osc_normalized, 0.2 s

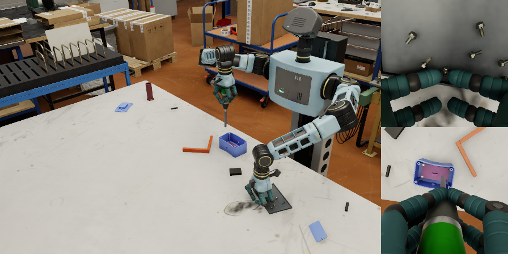R 416 -133 262, 1 0 -100, 17 -99 0, 0, tips 21 -3 125, 19 8 128, -19 9 128, -19 -13 130. L 567 223 -5, 2 0 -100, 20 98 0, 5, tips 19 11 109, 19 -11 109, -19 -11 109, -19 11 109. Base. Camera 1330 863 929, -50 -70 -51, -79 61 -6

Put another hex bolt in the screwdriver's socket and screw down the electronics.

[0.000, 0.000, 0.000, 0.000, 0.000, 0.000, 1.00, 0.000, 0.000, 0.000, 0.000, 0.000, 0.000, 0.000, 0.000, 0.000, 0.000, 0.000, 0.000, 0.000, 0.000, 0.000, 0.000, 0.000, 0.000, 0.87, 0.000, 0.000, 0.000, 0.000, 0.000, 0.000, 0.000, 0.000, 0.000, 0.000, 0.000, 0.000, 0.000, 0.000, 0.000]
